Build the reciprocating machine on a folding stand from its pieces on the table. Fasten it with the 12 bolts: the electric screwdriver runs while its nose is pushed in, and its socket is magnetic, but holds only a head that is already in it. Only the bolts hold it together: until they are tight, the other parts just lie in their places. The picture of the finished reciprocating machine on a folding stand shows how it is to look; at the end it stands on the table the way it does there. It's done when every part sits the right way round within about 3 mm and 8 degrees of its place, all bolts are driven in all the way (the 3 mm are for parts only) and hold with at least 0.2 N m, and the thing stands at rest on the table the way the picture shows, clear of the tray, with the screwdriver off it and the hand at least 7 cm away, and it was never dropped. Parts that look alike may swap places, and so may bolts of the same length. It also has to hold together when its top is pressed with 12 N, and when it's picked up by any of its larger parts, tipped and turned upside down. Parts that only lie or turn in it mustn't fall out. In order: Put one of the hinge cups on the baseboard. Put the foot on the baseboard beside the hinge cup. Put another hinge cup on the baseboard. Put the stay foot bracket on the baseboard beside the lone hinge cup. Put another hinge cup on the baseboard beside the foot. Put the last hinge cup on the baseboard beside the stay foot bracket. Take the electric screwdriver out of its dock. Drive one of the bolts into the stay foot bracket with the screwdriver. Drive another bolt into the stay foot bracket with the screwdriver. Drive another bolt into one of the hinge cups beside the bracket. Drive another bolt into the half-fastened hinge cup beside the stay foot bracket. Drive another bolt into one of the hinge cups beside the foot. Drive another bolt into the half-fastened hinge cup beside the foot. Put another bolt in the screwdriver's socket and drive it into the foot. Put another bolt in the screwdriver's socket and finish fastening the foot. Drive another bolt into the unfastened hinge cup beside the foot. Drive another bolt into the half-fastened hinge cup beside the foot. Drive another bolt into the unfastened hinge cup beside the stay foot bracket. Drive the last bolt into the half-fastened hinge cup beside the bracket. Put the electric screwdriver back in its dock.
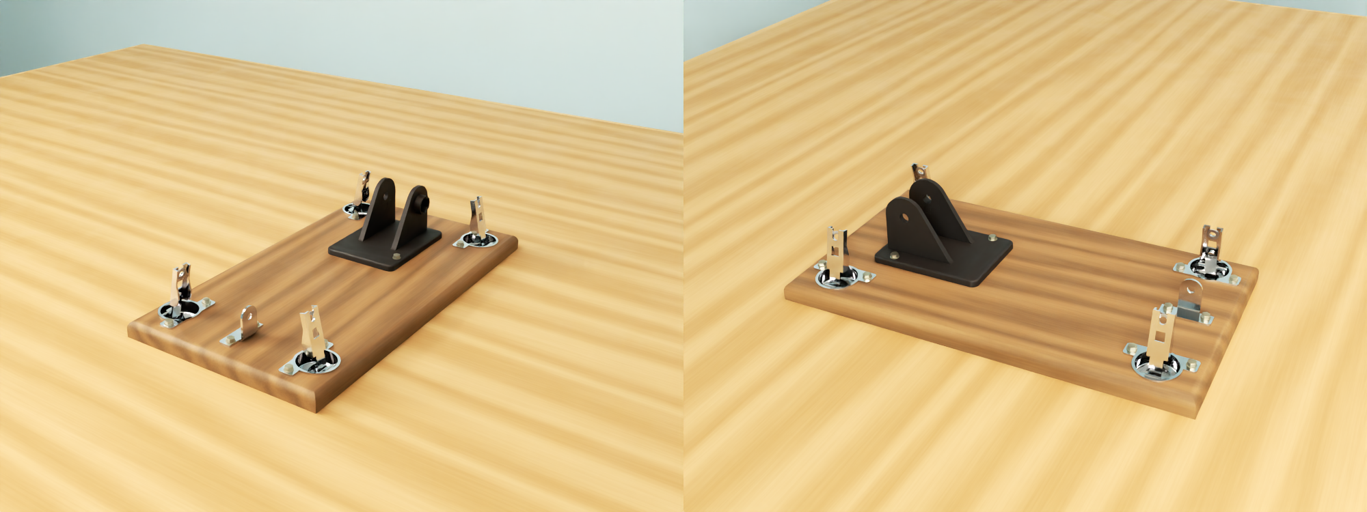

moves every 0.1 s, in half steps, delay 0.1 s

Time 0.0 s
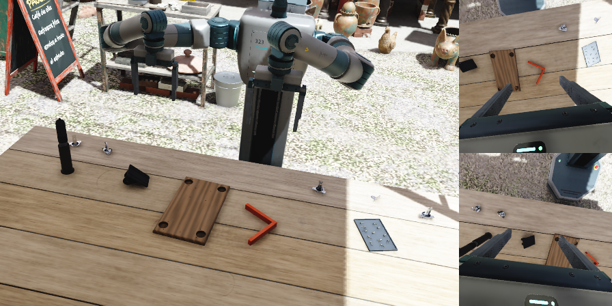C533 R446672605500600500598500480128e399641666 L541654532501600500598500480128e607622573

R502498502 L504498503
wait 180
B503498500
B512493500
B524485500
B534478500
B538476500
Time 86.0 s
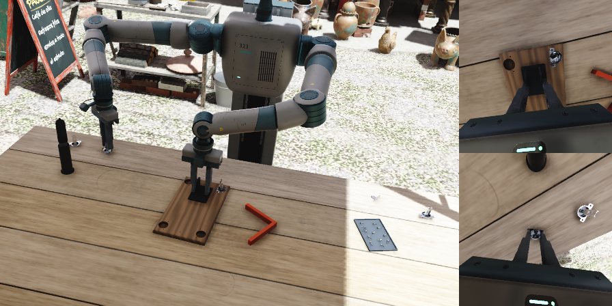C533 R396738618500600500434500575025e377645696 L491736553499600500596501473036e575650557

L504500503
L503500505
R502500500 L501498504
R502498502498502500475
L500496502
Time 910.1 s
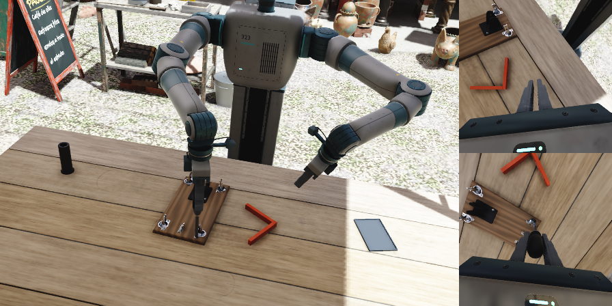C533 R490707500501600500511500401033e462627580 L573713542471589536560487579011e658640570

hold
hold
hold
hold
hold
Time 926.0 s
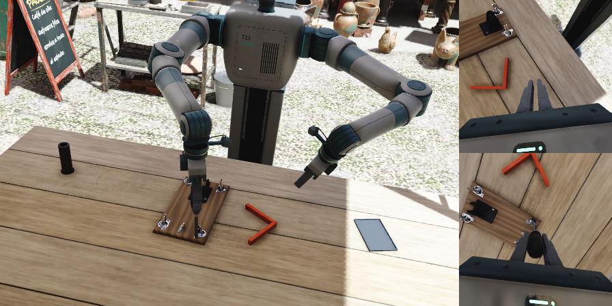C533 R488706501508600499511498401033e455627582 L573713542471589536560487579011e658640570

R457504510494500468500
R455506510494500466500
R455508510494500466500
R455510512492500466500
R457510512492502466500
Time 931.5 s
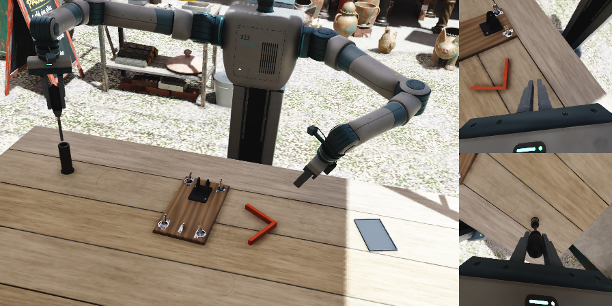C533 R365677583501600499404500471033e379617668 L572713542471589536560487579011e658640570

R508522502
R508540502
R508564502
R504584501
R502596500
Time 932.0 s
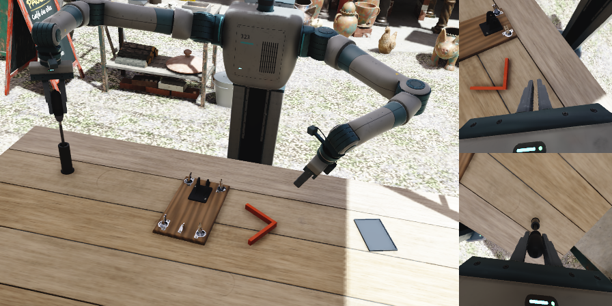C533 R366685583500600499404500471033e378619668 L572713542471589536560487579011e658640570

R502602500
R502592502
R501578504
R501558504
R501542504
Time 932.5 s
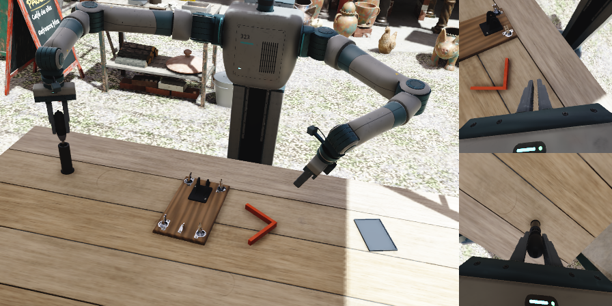C533 R366704583501600499404500471033e378624667 L572713542471589536560487579011e658640570

R504526503
R504516503
hold
hold
hold
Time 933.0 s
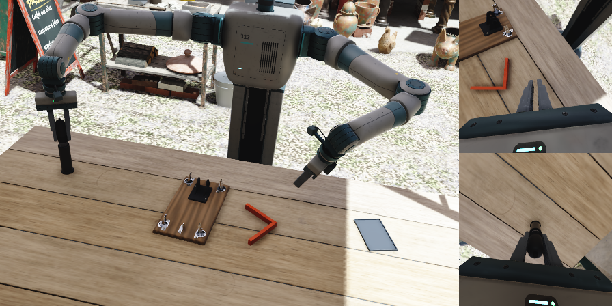C533 R366709583500600499404500471033e378625667 L572713542471589536560487579011e658640570

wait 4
R504500501500500500527
hold
hold
R502498502
Re502492490
hold
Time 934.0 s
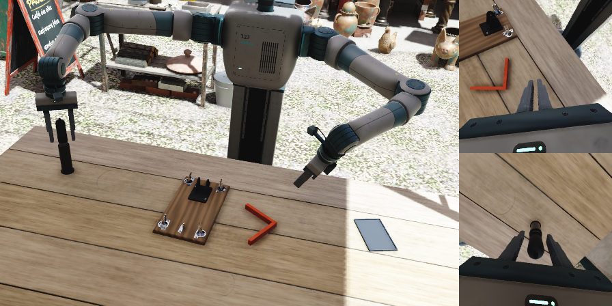C533 R366709583500600499404500471060e378625667 L572713542471589536560487579011e658640570

R502494500
R502490500
R502478502
R501460504
R501438504
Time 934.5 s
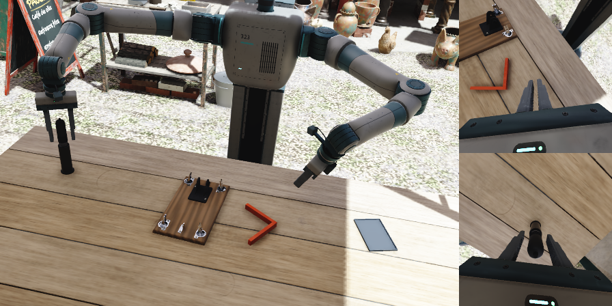C533 R366708583501600499404500471060e378624667 L572713542471589536560487579011e658640570

R502420502
R502410502
R502406502
R503406505
R503408505
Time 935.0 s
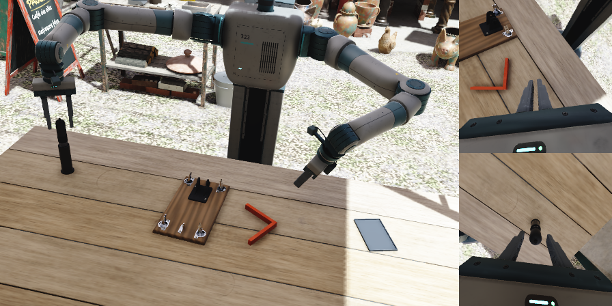C533 R366692583500600498404500471060e378620669 L572713542471589536560487579011e658640570

R503414505
R503430505
R504450503e504478489
R504470503
hold
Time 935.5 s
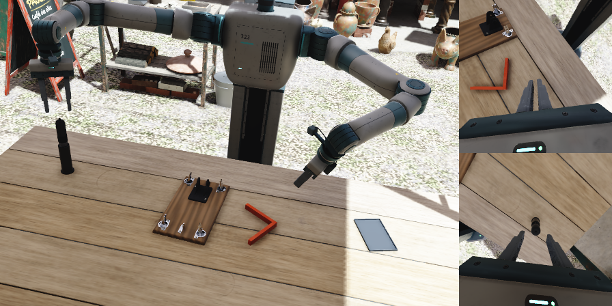C533 R366679583500600499404500471060e379617669 L572713542471589536560487579011e658640570

hold
hold
hold
hold
hold
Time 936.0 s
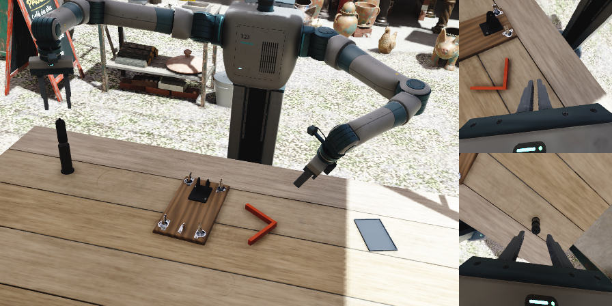C533 R366678583500600499404500471060e379616669 L572713542471589536560487579011e658640570

hold
hold
hold
hold
hold
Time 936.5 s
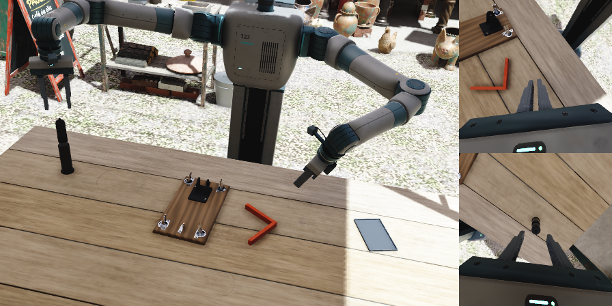C533 R366678583500600499404500471060e379616669 L572713542471589536560487579011e658640570

done
